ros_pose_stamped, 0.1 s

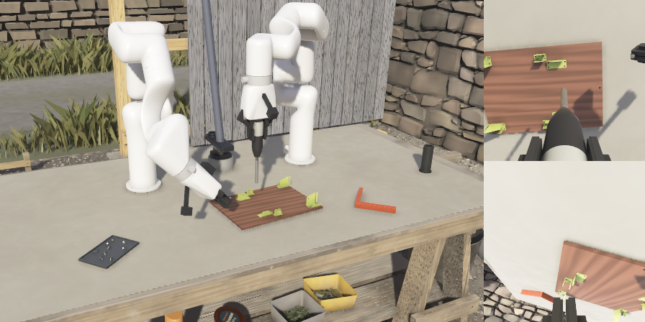R 493 -203 106, 7 70 -71, -95 -17 -26, 2. L 429 -60 281, 0 0 -100, 0 -100 0, 34. Camera 1772 -748 765, -84 40 -36, 43 91 1
right_pose: {position: {x: 0.4934, y: -0.2029, z: 0.1061}, orientation: {x: -0.739, y: 0.555, z: 0.198, w: 0.326}}
right_gripper: {position: 0.0019}
left_pose: {position: {x: 0.4291, y: -0.0599, z: 0.2809}, orientation: {x: 1.000, y: 0.001, z: -0.002, w: 0.001}}
left_gripper: {position: 0.0343}

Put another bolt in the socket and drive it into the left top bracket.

right_pose: {position: {x: 0.4828, y: -0.1571, z: 0.1008}, orientation: {x: -0.674, y: 0.604, z: 0.273, w: 0.327}}
right_gripper: {position: 0.0000}
left_pose: {position: {x: 0.4291, y: -0.0599, z: 0.2818}, orientation: {x: 1.000, y: 0.001, z: -0.002, w: 0.001}}
left_gripper: {position: 0.0199}
